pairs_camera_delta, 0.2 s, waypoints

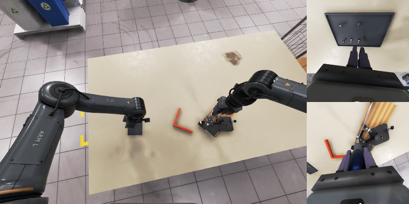R 361 46 693, 1 36 93, 97 24 -10, 35. L -157 135 822, -31 29 91, -18 92 -36, 9. Base. Head 0 69. Camera 861, 0 -36 -93

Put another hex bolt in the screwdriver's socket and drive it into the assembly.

R: position x=+0 y=+1 z=+1 rotation rx=+0.1 ry=+0.0 rz=+0.0 grip=-35 | L: position x=+0 y=+0 z=+0 rotation rx=+0.1 ry=+0.0 rz=+0.0 | head pan=+0.1 tilt=+0.0
